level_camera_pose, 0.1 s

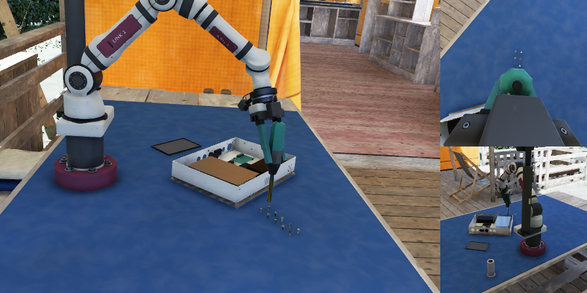R 169 407 1032, 24 89 -39, -84 -1 -54, 34. Camera 557, 3 35 94, 100 -8 0
R542602508524589461416499446034

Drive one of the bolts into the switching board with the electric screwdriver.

R542601508522588459412499452000
